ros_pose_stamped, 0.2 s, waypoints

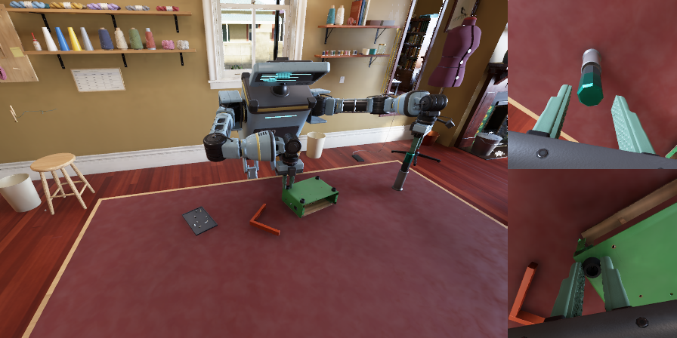R 465 -55 97, 0 0 -100, 4 100 0, 19. L 494 547 234, -1 0 -100, 48 -88 -1, 46. Base. Camera 1260 -399 688, -84 20 -51, 23 97 0
right_pose: {position: {x: 0.4652, y: -0.0551, z: 0.0971}, orientation: {x: 0.018, y: 1.000, z: 0.000, w: 0.001}}
right_gripper: {position: 0.0195}
left_pose: {position: {x: 0.4944, y: 0.5472, z: 0.2342}, orientation: {x: -0.969, y: -0.247, z: 0.003, w: 0.003}}
left_gripper: {position: 0.0462}
base: {forward: 0.0000, left: 0.0000, turn_left: 0.000}

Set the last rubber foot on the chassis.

right_pose: {position: {x: 0.4652, y: -0.0551, z: 0.0970}, orientation: {x: 0.017, y: 1.000, z: -0.001, w: 0.002}}
right_gripper: {position: 0.0325}
base: {forward: 0.0000, left: -0.0002, turn_left: 0.000}
